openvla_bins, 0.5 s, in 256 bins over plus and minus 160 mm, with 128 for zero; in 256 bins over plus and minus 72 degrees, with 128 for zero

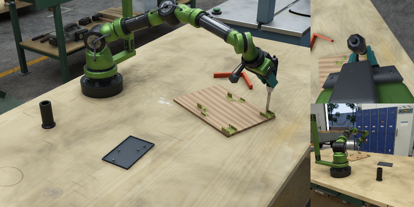R 384 -75 1382, 55 49 67, 55 40 -74, 28. Camera 1503, -2 -88 -48

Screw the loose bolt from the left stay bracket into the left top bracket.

128 132 130 128 128 128 0
